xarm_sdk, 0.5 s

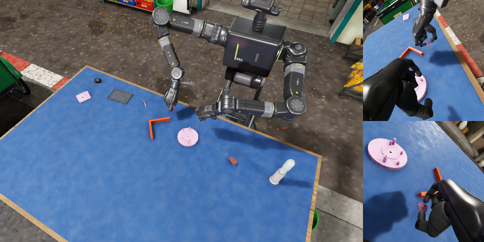R 414 -319 54, -1 0 -100, 100 0 -1, 11, tips 17 28 107, 18 64 108, 6 45 63, -10 43 56, -22 42 51. L 443 -97 125, -16 -2 -99, -17 99 1, 36, tips 15 -11 113, 15 -83 114, 6 -43 74, -10 -40 66, -21 -39 59. Base. Camera 1136 105 1065, -52 -27 -81, -44 90 -1
right.set_servo_cartesian([414.0, -318.8, 54.2, -179.4, 0.0, 90.2])
right.set_gripper_position(96)
right.move_thumb(16.9, 28.4, 107.3)
right.move_index(17.6, 63.6, 108.1)
right.move_middle(6.4, 44.8, 62.9)
right.move_ring(-10.1, 43.2, 55.8)
right.move_little(-21.8, 41.5, 50.8)
left.set_servo_cartesian([443.4, -97.4, 124.8, 179.5, -9.0, -170.4])
left.set_gripper_position(323)
left.move_thumb(14.8, -11.4, 112.9)
left.move_index(14.8, -82.5, 113.8)
left.move_middle(6.2, -43.2, 73.7)
left.move_ring(-9.9, -40.2, 66.0)
left.move_little(-21.2, -38.5, 59.4)
base.move(0.0, 0.0, 0.0)

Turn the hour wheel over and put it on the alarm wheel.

right.set_servo_cartesian([414.0, -317.6, 54.6, -179.3, 0.1, 90.2])
right.set_gripper_position(0)
right.move_thumb(17.9, 33.3, 104.3)
right.move_index(18.6, 57.8, 105.8)
right.move_middle(6.4, 44.6, 63.6)
right.move_ring(-10.3, 43.5, 55.6)
right.move_little(-21.4, 41.5, 50.7)
left.set_servo_cartesian([443.5, -96.1, 124.8, 179.6, -9.1, -170.4])
left.set_gripper_position(322)
left.move_thumb(14.8, -11.9, 112.9)
left.move_index(14.5, -82.0, 113.8)
left.move_middle(6.2, -43.6, 73.5)
left.move_ring(-9.9, -40.3, 66.1)
left.move_little(-20.8, -38.7, 58.8)
base.move(-1.1, -61.6, 0.0)
